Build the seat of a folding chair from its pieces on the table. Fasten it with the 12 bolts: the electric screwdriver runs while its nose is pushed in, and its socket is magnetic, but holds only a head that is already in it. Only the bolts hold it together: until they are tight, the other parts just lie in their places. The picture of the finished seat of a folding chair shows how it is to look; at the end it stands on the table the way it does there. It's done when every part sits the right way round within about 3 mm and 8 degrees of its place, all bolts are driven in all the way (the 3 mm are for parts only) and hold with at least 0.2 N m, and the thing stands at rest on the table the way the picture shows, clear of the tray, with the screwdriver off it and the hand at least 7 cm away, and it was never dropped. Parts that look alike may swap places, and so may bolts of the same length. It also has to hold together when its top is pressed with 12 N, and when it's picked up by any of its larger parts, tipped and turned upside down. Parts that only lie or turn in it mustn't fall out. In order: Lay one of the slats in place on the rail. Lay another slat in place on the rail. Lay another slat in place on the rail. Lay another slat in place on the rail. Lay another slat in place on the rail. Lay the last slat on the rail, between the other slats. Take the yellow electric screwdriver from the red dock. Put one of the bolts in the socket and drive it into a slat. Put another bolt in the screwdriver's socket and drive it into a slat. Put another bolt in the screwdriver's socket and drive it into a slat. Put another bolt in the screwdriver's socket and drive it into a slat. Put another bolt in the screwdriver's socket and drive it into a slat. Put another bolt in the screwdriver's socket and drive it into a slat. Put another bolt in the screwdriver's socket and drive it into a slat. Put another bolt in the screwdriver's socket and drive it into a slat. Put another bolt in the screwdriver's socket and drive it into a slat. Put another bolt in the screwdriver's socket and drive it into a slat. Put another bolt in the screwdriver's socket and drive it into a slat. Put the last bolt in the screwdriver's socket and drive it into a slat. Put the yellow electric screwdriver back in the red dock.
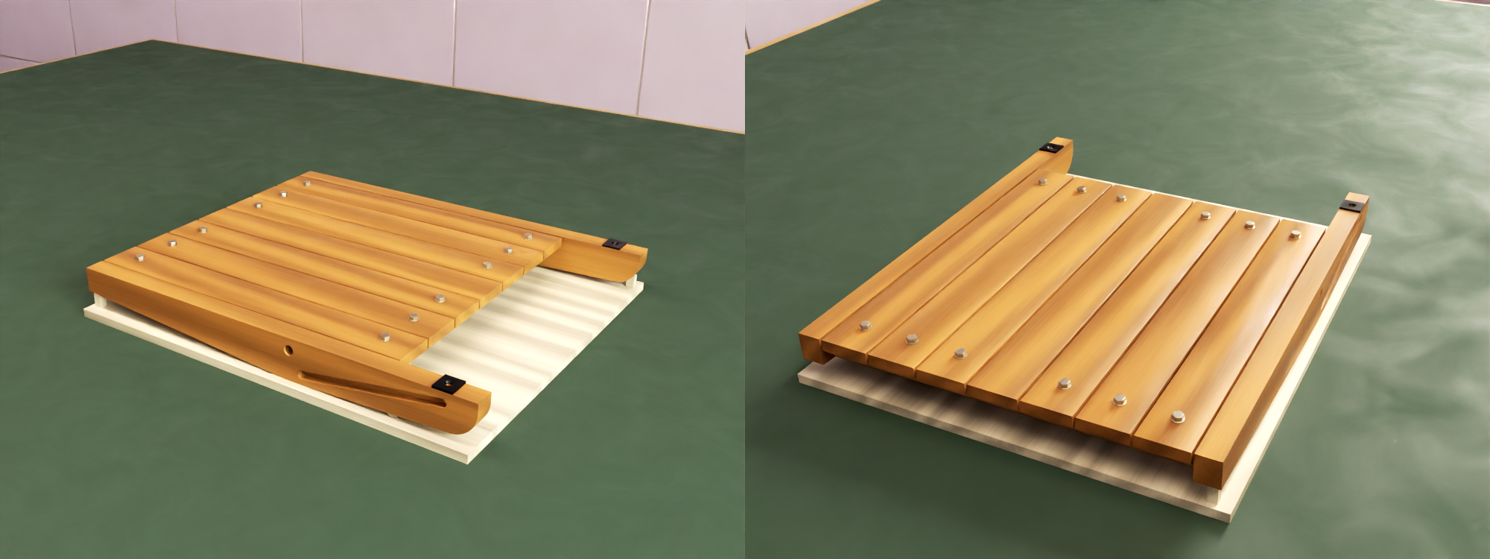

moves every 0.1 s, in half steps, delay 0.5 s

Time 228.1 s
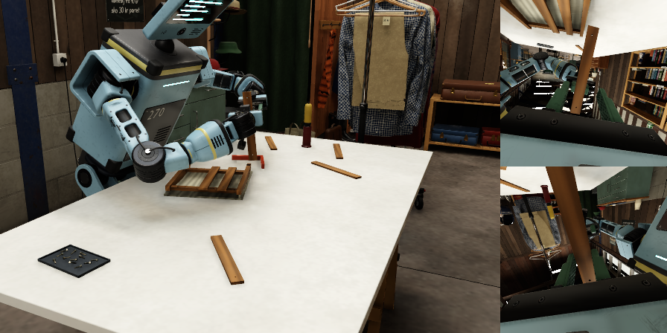C517 R498577675508500600401510508029e426598588 L501583697495526404599488492052e481568824

hold
hold
hold
hold
hold
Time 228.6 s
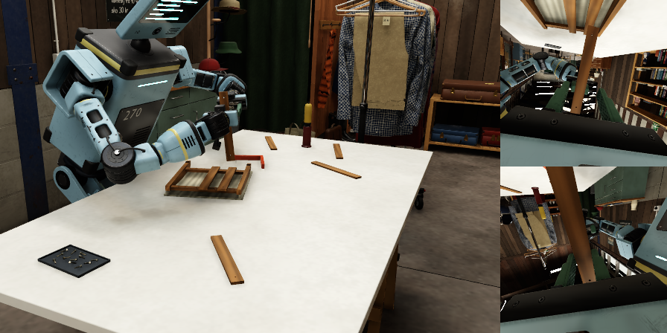C517 R479576671508500600401511508029e409598585 L482582693496526404599487492052e464568821

hold
hold
hold
hold
hold
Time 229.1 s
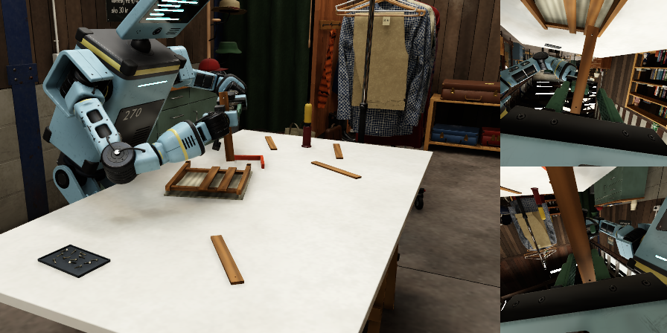C517 R481576671508500600401511508029e409598585 L484582694495526404599488492052e465568821

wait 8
L500500500500500500503
L500506487494500501500
L498518469487502500490
L497528448479502502500
L497534430472502504494
L497534428472504504500
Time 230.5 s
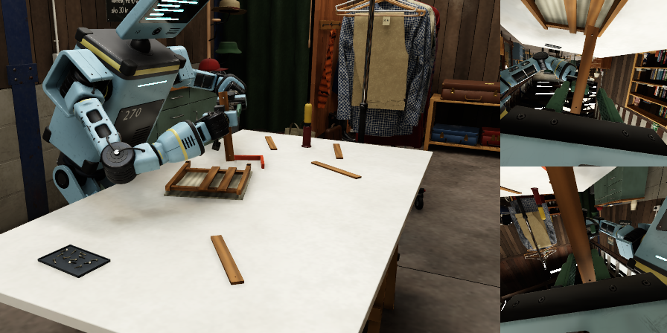C517 R481576671508500600401511508029e409598585 L484583694495526404599488492055e465568821

L495532436476502502500
L497520450484500501500
L498508466494500501500e508524469
L500500480
L501500488
